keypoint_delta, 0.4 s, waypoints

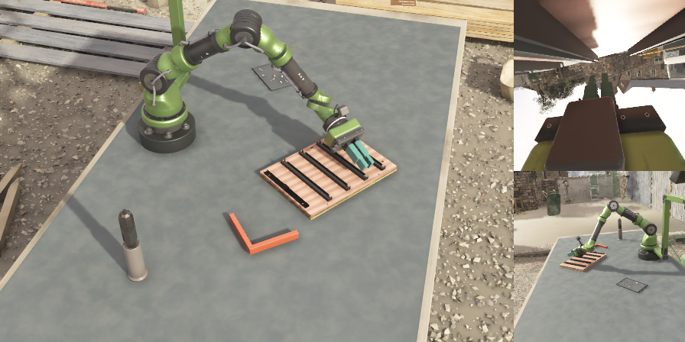R 270 1136 1313, 53 39 -75, 82 0 58, 10. Camera 1203, -1 66 75, 100 2 0

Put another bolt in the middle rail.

R512462580408534493418534469
